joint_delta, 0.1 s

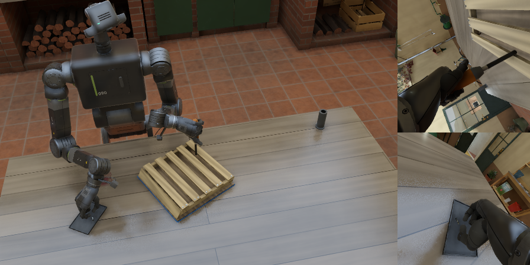R joints 18 10 -36 100 -22 -101 76, 446 -161 20, 4 -4 -100, 67 -74 5, 2, tips 17 34 106, 18 59 108, 7 44 74, -10 40 66, -21 39 60. L joints -14 8 -16 141 -76 -107 -24, 202 379 193, -45 84 -31, -89 -44 9, 0, tips 65 -96 79, 21 -30 71, 6 -28 60, -11 -27 53, -27 -37 67. Torso joints 325. Base. Camera 1530 158 1415, -72 11 -68, 18 98 -4

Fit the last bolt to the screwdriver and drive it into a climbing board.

R500500500500500500500501t501501500i500500500m500500501r500500500l500500500 L496503507505508502502500t499501502i500501496m500497499r500499497l500500498 B500500500
